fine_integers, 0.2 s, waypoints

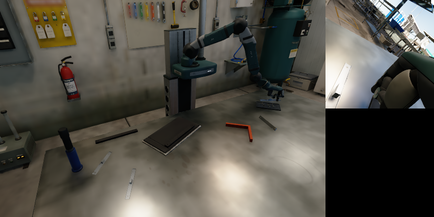R 478 466 32, 21 22 -95, 65 69 30, 0, tips 21 44 80, 17 47 124, 6 44 74. Base. Camera 1191 -713 600, -82 34 -47, 41 91 -5
47812,46591,3156,11047,27857,4317,0,2091,4408,8047,1727,4731,12436,628,4359,7414,0,0,0

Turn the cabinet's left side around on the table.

47732,46575,2240,11048,27842,4316,0,2067,4402,8072,1706,4814,12494,627,4369,7351,1,0,-8
